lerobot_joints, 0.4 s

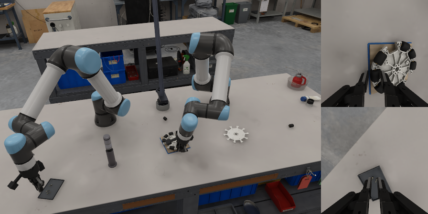R joints -41 26 99 126 90 4, 607 -717 76, 0 0 -100, -71 -71 -1, 13. L joints 27 31 96 108 77 -58, 465 0 38, -39 -6 -92, -91 -11 39, 28. Camera 1388 -263 958, -82 14 -56, 20 98 -4
{"right_j1.pos": -41.1, "right_j2.pos": 26.4, "right_j3.pos": 99.2, "right_j4.pos": 125.7, "right_j5.pos": 89.8, "right_j6.pos": 4.1, "right_grip.pos": 16, "left_j1.pos": 27.1, "left_j2.pos": 31.0, "left_j3.pos": 95.9, "left_j4.pos": 108.0, "left_j5.pos": 76.8, "left_j6.pos": -58.4, "left_grip.pos": 33}

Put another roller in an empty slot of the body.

{"right_j1.pos": -41.1, "right_j2.pos": 26.4, "right_j3.pos": 99.2, "right_j4.pos": 125.7, "right_j5.pos": 89.8, "right_j6.pos": 4.1, "right_grip.pos": 16, "left_j1.pos": 26.0, "left_j2.pos": 29.5, "left_j3.pos": 94.9, "left_j4.pos": 105.3, "left_j5.pos": 77.1, "left_j6.pos": -59.4, "left_grip.pos": 33}
